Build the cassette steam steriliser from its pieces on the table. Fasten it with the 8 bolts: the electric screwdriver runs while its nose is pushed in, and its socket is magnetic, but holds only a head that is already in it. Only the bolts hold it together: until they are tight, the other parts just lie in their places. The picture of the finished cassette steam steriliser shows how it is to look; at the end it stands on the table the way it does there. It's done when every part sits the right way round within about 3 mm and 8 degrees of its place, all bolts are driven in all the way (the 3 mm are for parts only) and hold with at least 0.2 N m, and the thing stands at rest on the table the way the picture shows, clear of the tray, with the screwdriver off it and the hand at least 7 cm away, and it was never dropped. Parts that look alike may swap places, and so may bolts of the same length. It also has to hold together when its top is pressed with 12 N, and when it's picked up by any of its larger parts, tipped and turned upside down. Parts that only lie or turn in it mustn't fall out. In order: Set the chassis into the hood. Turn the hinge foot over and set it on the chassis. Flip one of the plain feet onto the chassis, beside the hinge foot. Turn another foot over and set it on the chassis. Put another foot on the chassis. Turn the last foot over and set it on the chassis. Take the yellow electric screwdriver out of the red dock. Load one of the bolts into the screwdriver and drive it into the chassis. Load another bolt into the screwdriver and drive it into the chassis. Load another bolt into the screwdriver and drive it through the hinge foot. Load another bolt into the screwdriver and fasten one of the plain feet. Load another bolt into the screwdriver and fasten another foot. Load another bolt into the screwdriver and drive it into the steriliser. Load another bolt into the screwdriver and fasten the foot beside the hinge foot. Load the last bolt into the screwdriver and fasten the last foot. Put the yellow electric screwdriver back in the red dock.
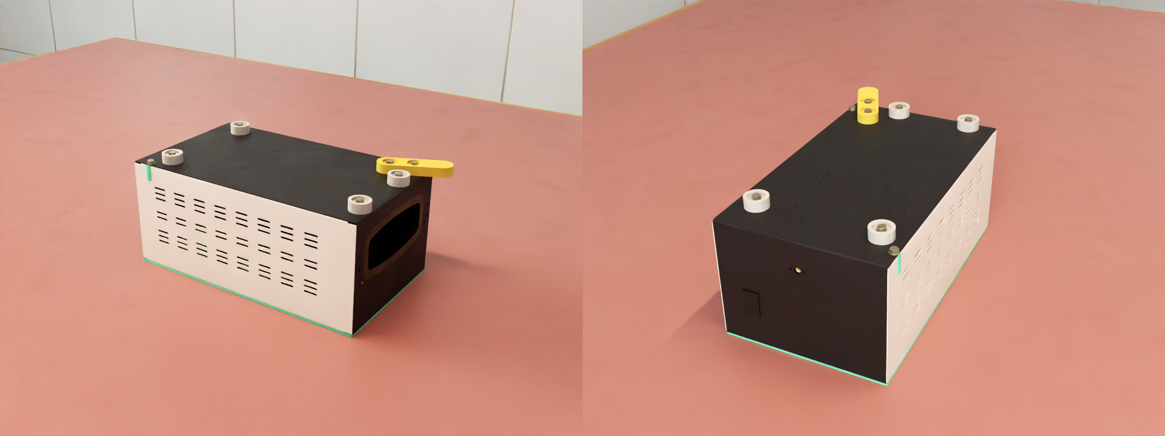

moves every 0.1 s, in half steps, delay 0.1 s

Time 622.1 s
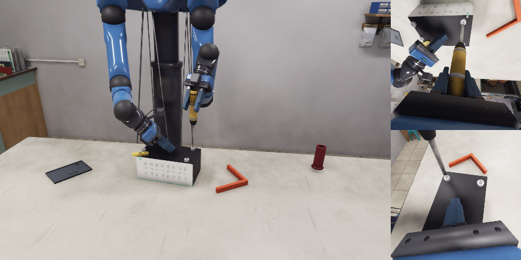C523 R481625495570570510515499401000e417583565 L498584496472578444590500456034e510599582

hold
hold
hold
hold
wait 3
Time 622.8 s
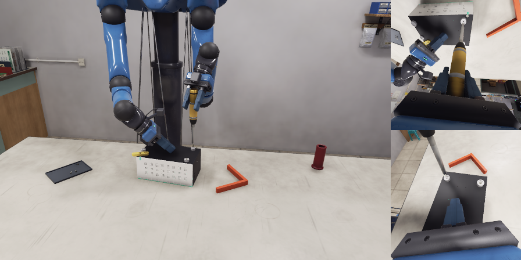C523 R481625495570570510515499401000e417583565 L498584496472578444590500456034e510599582

hold
hold
hold
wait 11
L502502500
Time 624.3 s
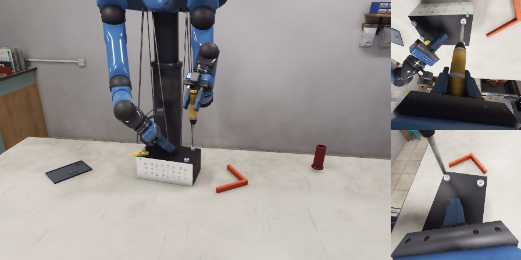C523 R481625495570570510515499401000e417583565 L498584496472578444590500456034e510599582

L502506500
L502506500
L502506500
L502506498
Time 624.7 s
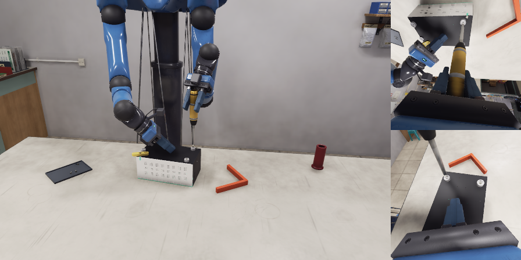C523 R481625495570570510515499401000e417583565 L498585496472578444590500456034e510599583

L500506498
L500504500
L500504500
hold
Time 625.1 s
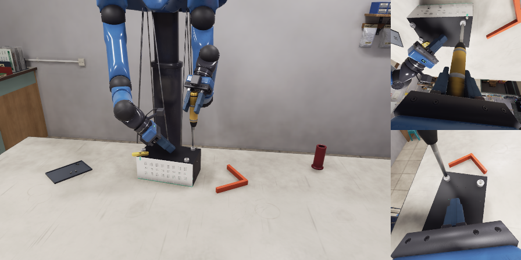C523 R481625495570570510515499401000e417583565 L498587496472578444590500456034e510599584

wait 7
L500500498
L498502498
L498504498
L500504498
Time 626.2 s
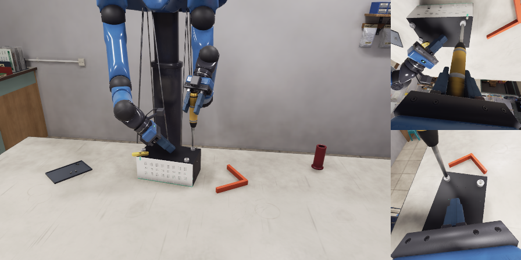C523 R481625495570570510515499401000e417583565 L498587496472578444590500456034e510599584

L500502496
L500500496
L502500498
L504500502
